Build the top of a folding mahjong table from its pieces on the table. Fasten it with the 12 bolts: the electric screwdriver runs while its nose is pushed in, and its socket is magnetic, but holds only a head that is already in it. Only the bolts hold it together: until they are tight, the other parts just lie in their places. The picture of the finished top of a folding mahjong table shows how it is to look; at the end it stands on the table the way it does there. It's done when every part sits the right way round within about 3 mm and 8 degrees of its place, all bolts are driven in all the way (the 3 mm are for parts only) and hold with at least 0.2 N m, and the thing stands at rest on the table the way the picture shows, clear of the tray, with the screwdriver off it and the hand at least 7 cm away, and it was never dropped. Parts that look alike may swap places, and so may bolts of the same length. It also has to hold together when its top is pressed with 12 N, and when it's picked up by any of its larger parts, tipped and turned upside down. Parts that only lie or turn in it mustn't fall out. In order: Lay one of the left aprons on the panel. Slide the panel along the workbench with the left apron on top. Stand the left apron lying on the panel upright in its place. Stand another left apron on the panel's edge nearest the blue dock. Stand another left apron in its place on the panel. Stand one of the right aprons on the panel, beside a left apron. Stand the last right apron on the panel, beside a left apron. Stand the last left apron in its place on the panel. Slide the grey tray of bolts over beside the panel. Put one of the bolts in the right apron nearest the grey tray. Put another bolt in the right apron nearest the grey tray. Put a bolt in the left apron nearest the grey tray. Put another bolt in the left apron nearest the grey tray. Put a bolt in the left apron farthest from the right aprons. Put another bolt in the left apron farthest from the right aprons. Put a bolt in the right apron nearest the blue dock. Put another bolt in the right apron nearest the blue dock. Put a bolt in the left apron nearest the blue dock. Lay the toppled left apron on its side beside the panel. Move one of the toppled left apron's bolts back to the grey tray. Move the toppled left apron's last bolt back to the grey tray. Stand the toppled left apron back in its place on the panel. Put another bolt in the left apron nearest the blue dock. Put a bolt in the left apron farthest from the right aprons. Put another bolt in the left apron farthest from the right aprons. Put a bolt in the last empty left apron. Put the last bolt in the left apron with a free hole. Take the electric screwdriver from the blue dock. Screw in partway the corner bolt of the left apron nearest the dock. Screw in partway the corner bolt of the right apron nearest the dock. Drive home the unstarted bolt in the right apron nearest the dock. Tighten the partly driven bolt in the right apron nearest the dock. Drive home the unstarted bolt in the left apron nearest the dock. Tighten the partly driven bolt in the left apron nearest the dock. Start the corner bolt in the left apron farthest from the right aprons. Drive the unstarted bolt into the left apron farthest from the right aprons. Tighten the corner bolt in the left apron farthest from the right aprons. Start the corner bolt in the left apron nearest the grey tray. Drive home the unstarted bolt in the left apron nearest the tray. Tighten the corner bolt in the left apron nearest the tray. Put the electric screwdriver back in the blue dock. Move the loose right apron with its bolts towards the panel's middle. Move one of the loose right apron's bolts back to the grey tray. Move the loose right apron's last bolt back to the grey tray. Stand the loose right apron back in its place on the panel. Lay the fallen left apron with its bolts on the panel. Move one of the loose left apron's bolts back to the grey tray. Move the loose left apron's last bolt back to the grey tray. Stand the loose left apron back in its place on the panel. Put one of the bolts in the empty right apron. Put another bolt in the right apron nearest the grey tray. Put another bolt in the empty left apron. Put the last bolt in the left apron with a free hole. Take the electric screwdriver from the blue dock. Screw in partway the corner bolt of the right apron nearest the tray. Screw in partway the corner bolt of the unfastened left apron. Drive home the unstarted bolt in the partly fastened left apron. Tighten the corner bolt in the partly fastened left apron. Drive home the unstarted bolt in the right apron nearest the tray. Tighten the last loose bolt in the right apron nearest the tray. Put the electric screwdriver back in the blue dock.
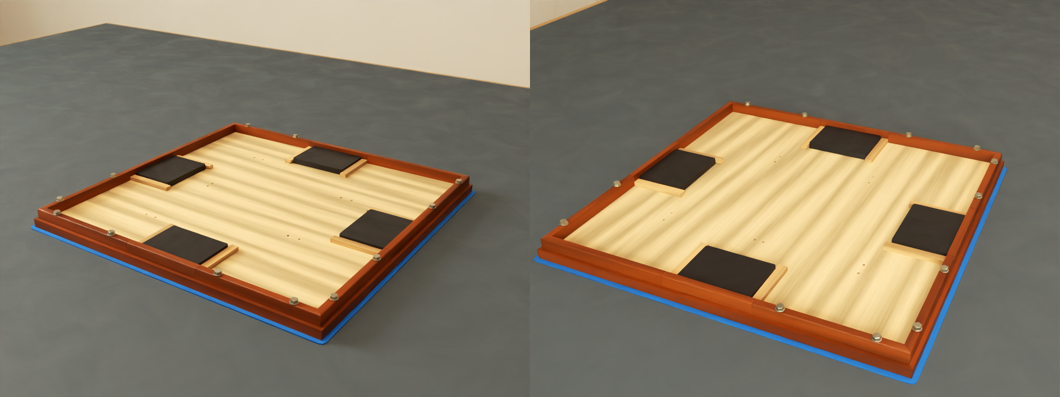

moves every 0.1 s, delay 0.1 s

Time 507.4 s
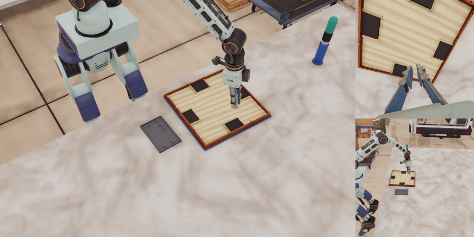C551 R548757477506600501534497594014e479635503

R444501496507474523500
R444502494505473525500
R446503491503473525500
R445504488500472526503
